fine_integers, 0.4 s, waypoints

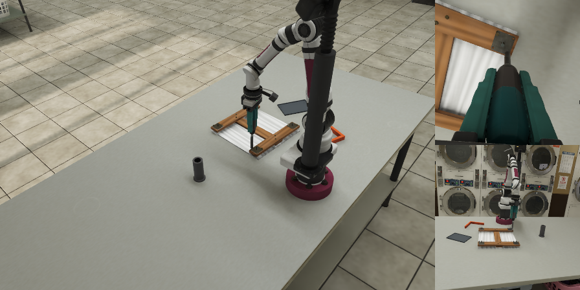R 267 4 145, 0 0 -100, -19 98 0, 27. Camera -442 906 975, 55 -55 -62, -73 -68 -5
26731,363,14528,3033,-31259,15,2698

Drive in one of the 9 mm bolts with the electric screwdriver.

26703,331,14058,3018,-31259,11,0
